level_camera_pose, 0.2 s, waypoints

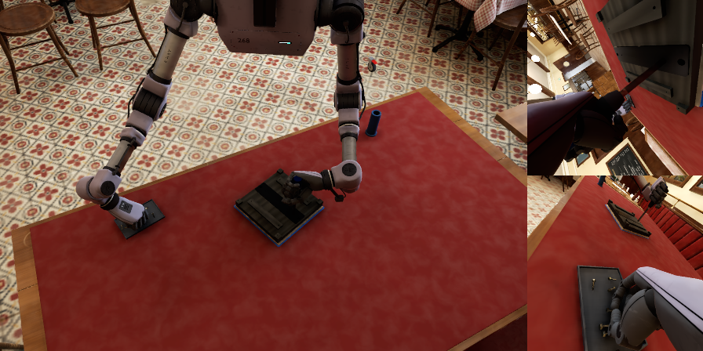R -440 1205 785, -9 100 1, 99 9 -9, 0, tips 15 40 108, 21 51 109, 5 43 72, -11 40 64, -27 38 57. L 63 1041 752, -70 14 -70, 67 -19 -71, 0, tips 35 -63 104, 21 -37 68, 5 -37 68, -11 -32 65, -25 -30 62. Base. Camera 1205, 0 77 64, 100 0 0
R390801446491600501599509491000t500500500i500500500m500500500r500500500l500500500 L516760438430514430567481429000t500500500i500500500m500500500r500500500l500500500 B500500500

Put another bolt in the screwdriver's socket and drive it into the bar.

R390802446t501505498i500495497m500500499r500500498l500500499 L516761438429512430567480428000t500499498i501493491m500492487r499492486l498490484
